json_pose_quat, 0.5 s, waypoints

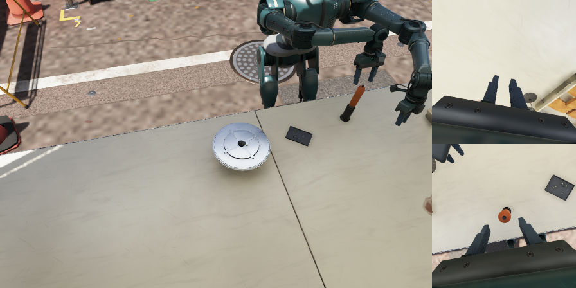R 439 112 1003, 26 0 -97, 1 -100 0, 62. L 645 207 940, 13 5 -99, -32 95 0, 24. Base. Camera 1243 -735 1914, -55 12 -83, 21 98 0
{"right": {"position": [0.439, 0.112, 1.003], "rotation": [0.002, -0.992, -0.003, -0.130], "gripper": 0.062}, "left": {"position": [0.645, 0.207, 0.940], "rotation": [0.069, -0.163, 0.984, 0.012], "gripper": 0.024}, "base": [0.000, 0.000, 0.000]}

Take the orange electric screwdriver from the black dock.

{"right": {"position": [0.460, 0.109, 0.926], "rotation": [0.002, -0.991, -0.003, -0.130], "gripper": 0.044}}
